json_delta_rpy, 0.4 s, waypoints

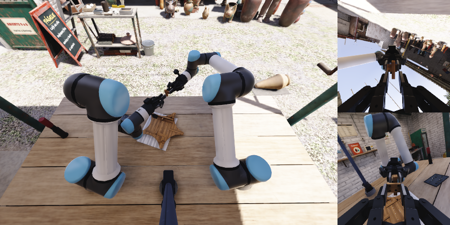R 536 -13 241, -76 65 -2, 62 71 -35, 28. L 478 42 239, 77 -64 0, 60 72 -35, 22. Camera -87 -1 855, 59 0 -81, -1 -100 0

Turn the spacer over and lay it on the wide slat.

{"right": {"position": {"x": 0.1, "y": -0.2, "z": 0.0}, "grip": 0.21}, "left": {"position": {"x": 20.4, "y": -17.7, "z": 1.4}, "rotation": {"roll": 0.0, "pitch": 0.0, "yaw": -0.5}}}
